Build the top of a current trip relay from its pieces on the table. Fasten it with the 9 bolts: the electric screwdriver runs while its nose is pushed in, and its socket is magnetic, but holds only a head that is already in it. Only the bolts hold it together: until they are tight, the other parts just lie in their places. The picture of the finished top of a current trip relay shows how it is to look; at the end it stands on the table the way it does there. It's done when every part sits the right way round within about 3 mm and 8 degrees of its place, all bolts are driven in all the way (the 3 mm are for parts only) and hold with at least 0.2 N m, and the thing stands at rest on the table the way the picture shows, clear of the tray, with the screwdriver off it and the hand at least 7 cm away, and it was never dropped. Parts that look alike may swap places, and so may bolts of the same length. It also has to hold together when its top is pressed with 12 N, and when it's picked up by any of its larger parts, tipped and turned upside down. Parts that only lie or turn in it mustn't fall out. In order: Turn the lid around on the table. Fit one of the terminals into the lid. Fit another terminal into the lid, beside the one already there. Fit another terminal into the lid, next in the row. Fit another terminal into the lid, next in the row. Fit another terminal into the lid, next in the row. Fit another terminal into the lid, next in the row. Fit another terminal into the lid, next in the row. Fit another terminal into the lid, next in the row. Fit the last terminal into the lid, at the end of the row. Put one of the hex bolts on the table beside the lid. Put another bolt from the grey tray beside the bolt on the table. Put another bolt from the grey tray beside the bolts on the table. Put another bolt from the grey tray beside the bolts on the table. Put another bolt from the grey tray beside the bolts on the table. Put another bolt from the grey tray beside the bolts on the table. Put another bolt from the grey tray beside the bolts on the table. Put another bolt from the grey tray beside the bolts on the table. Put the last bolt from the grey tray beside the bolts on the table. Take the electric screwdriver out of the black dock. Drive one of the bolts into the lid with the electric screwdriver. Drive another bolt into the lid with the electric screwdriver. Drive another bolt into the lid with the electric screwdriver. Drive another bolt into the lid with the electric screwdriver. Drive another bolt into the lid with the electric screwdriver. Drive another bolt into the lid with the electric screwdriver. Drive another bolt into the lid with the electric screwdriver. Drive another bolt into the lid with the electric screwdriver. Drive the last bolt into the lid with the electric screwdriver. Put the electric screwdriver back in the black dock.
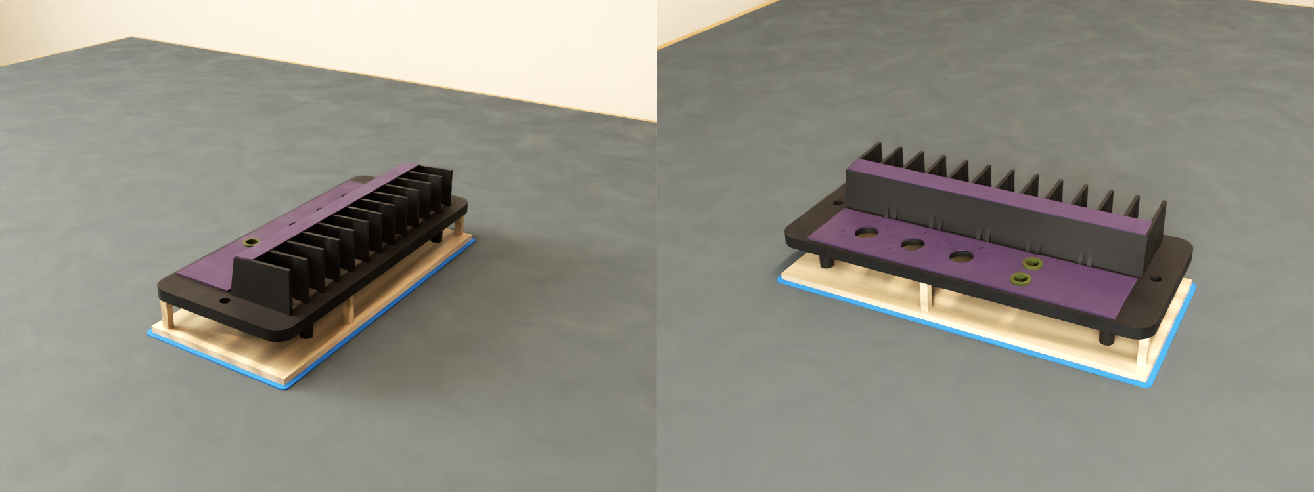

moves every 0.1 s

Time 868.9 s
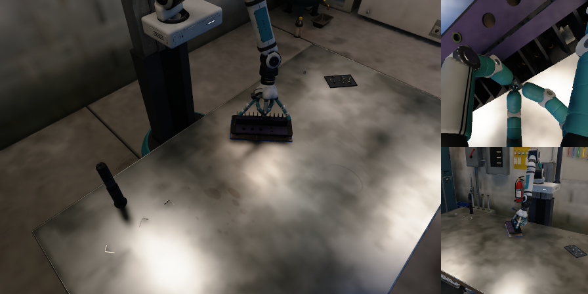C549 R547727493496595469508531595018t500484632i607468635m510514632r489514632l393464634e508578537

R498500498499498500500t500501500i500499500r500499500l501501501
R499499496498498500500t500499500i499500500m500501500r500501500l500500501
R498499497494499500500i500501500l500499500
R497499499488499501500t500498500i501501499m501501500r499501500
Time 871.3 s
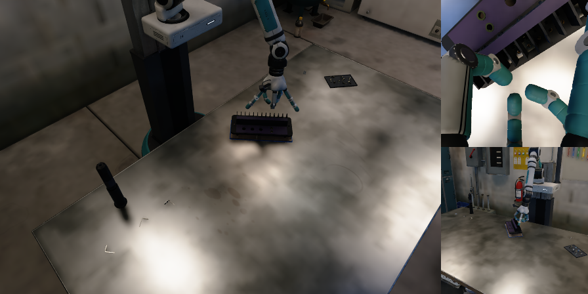C549 R555716495498597476507524597026t500480631i607465634m513518631r488517631l394466635e505572540

Ri504499497l493498493
hold
hold
Ri504499496
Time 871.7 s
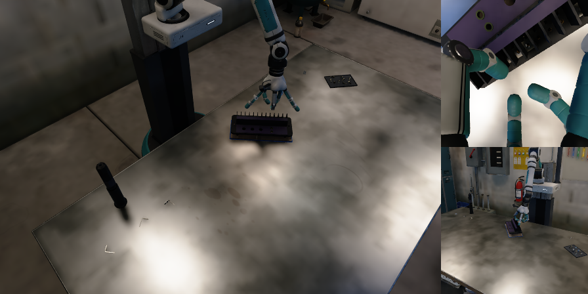C549 R555716495497597476507524597033t500475633i610464632m514519632r486520632l392465634e505572540

R499499500
hold
hold
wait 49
B500497500
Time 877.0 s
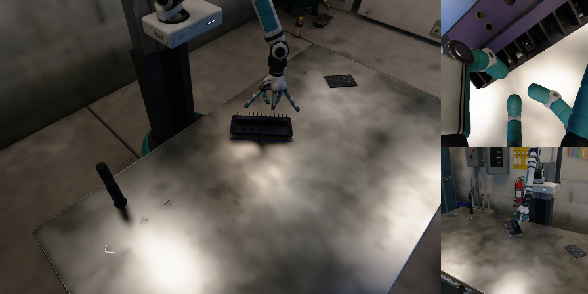C549 R555716495497597476507524597033t500475633i613463629m514520632r486520632l392465634e505572540

B500490500
B501480500
B501469501
B501459501
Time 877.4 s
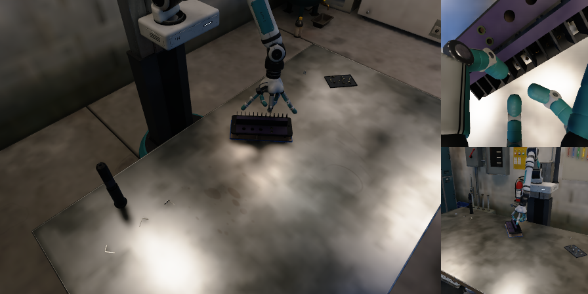C549 R550716490497597476507524597033t500475633i613463629m514520632r486520632l392465634e500572534

B501451501
B501444501
B501439501
B502435501
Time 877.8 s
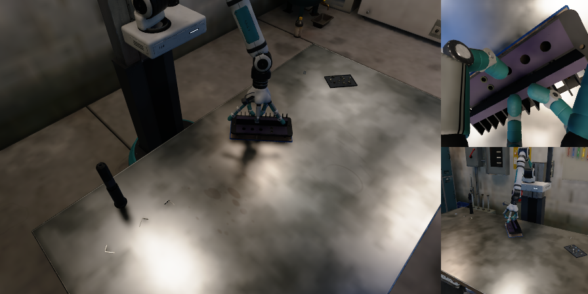C549 R535716473498597476507524597033t500475633i613463629m514520632r486520632l392465634e484572518

B502432501
B502430501
B502430501
B502432501
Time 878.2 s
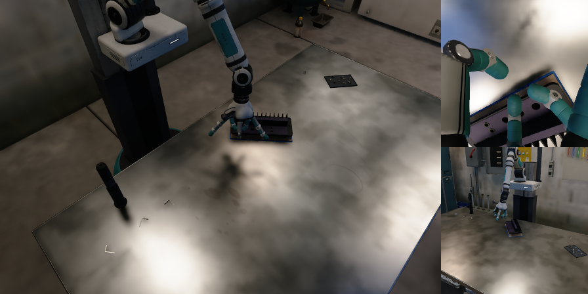C549 R518716454498597476507524597033t500475633i613463629m514520632r486520632l392465634e465572496

B501436501
B501442501
B501449500
B501456500
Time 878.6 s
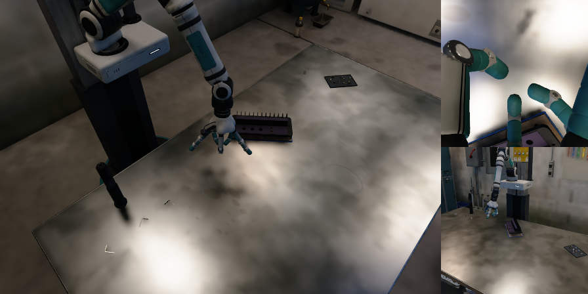C549 R500716435498597476506524597033t500475633i613463629m514520632r486520632l392465634e448572478

B501465501
B501474501
B500485500
hold
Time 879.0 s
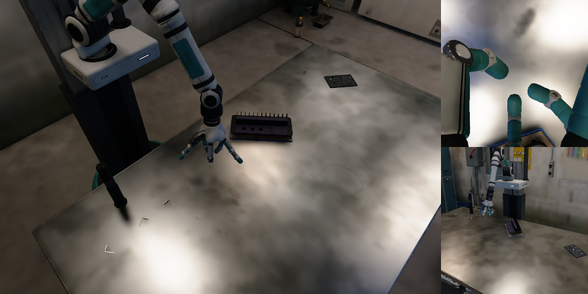C549 R490716424498597476506524597033t500475633i613463629m514520632r486520632l392465634e440572469

hold
hold
hold
hold
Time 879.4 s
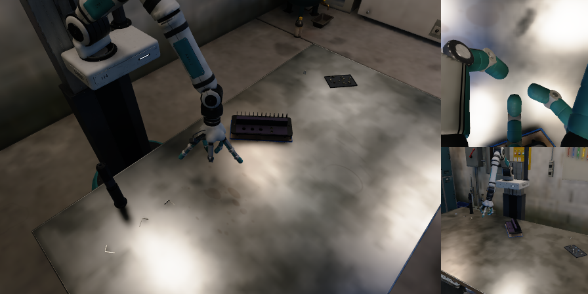C549 R491716425498597476506524597033t500475633i613463629m514520632r486520632l392465634e440572469

hold
hold
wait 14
R499498500
R499492501
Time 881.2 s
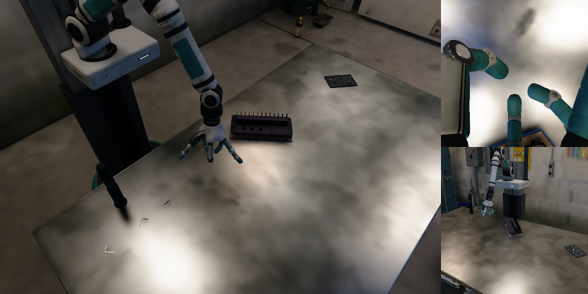C549 R491716425498597476506524597033t500475633i613463629m514520632r486520632l392465634e440572469

R499484501
R498473501
R498463500
R499455499
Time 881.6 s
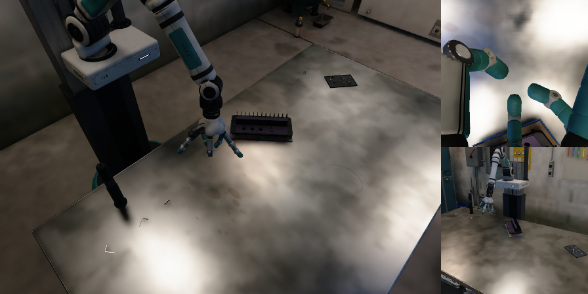C549 R490706425498597476506524597033t500475633i613463629m514520632r486520632l392465634e436565472

R500450498
R499449499
R497452500500501500500t500502499m499499500r501499500
R492462495500509499500i499500501m499499499r501499499
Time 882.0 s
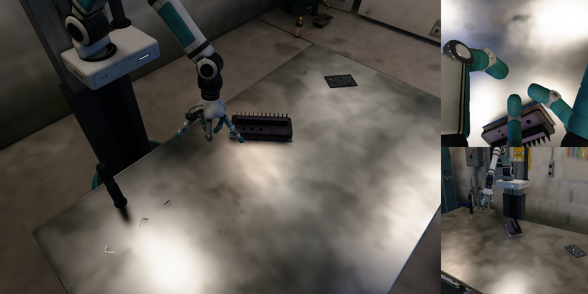C549 R490685425498597476507524597033t500475633i613463629m514520632r486520633l392465634e426555478

R487473489501518497500t500505497i496501504m498497498r502497498l497499498
R483485482501530494500t500507496i494502505m496495497r504495497l501500501
R480492478500540492500i494502505r504495497l504501503
R476498477500543493500t500498502i503499497m501501502r499501502l496499496
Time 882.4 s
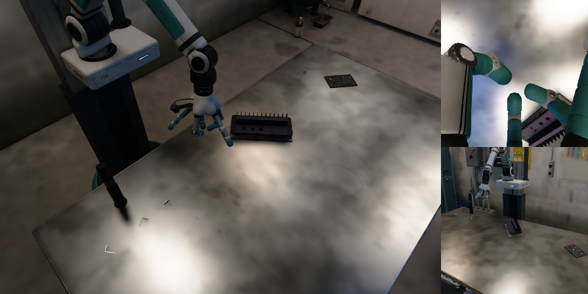C549 R485677419497597477539522589023t500481630i609465633m512516631r488516631l391465633e420552477

R474500477500542493500
R474500478500541493500
R475499479500541493500
R476498479500541493500
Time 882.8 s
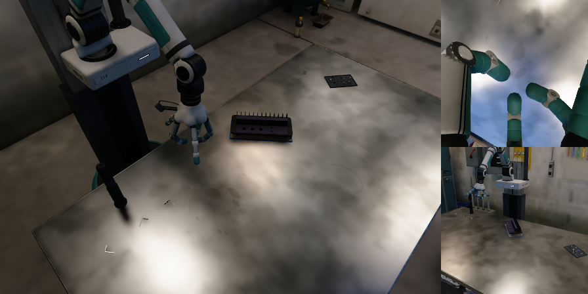C549 R474677408494598481590514542028t500478632i613463629m513518633r487518633l387464629e417552472

R476497479499541494500t500501500m499499500r501499500
R475498479499540494500t500502499i499500501m499498499r501498499l501500501
R475499479499540494500t500504498i495502505m497496498r503496498l505501504
R474500478499541494500t500500501i500500501m500499500r501499500l500499500
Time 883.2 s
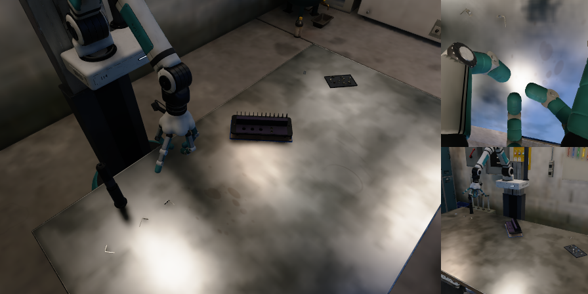C549 R464677399493599485598505483025t500480632i612463630m512516632r488517632l388464630e413553468

R474501477499541495500t500499501
R474501477499541495500l498499498
R474500477499540495500
R473500478499540495500m500501500
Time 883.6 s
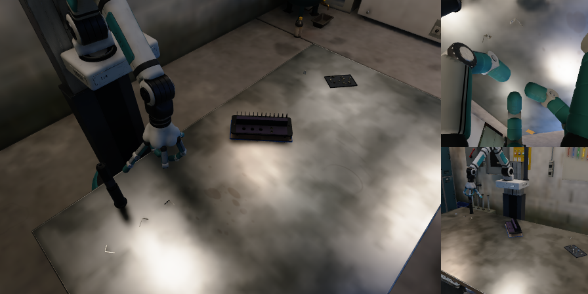C549 R455677391492599488576498435025t500479632i611464631m512516632r488516632l388463629e410554462

R474500478499541495500
R474499478499541496500
R474498479499541496500t500502500m499499500r501499500
R475498479499541496500t500502499m499499499r501499499l500500501
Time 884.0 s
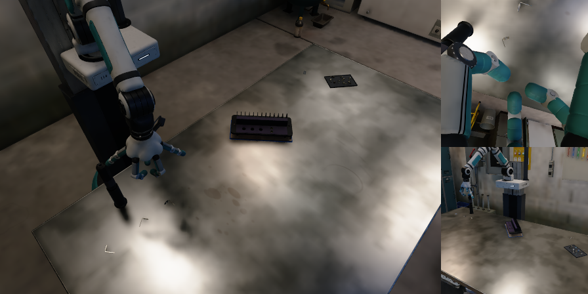C549 R443678380493599492518494402025t500479632i611464631m512517632r488516633l388463629e406556457

R476499479499540496500t500504498i499500501m497497498r502497498l503501503
R476499479499540497500t500507496i496501504m496494496r504494496l506502505
R476499479500541497500t500506496i493502506l508503507
R476500478500541497500t500498502i502499498m501501502r499502502l496499496
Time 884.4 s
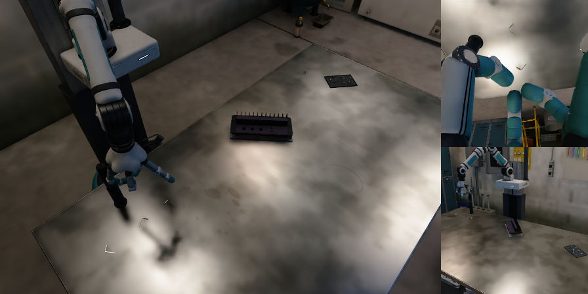C549 R434677370494600496459494409013t500486629i608465633m509512629r491512630l395465636e403559451

R475500478499540497500l491497492
R474500479499540497500r497504503l490497491
R475498479500541497500
R475499479500542497500l498500498
